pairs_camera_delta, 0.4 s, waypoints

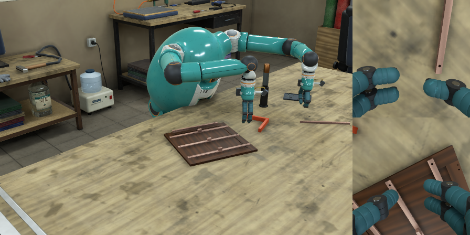R 297 0 1687, 1 91 41, -3 41 -91, 29, tips 0 -24 145, 12 22 147, -12 22 147. L 624 -58 1926, 1 91 41, -10 41 -91, 24, tips 0 21 130, 12 -20 130, -12 -20 131. Base. Camera 813, -1 -91 -41

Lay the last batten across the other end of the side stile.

R: position x=+0 y=+0 z=+0 grip=-1 thumb thumb_x=+0 thumb_y=+0 thumb_z=+0 index index_x=+0 index_y=+0 index_z=+0 middle middle_x=+0 middle_y=+0 middle_z=+0 | L: position x=+54 y=+60 z=-30 rotation rx=+0.0 ry=+0.1 rz=+0.0 grip=+1 thumb thumb_x=+0 thumb_y=+0 thumb_z=+0 index index_x=+0 index_y=-1 index_z=+0 middle middle_x=+0 middle_y=-1 middle_z=+0 | base forward=+0 left=+0 turn_left=+0.0
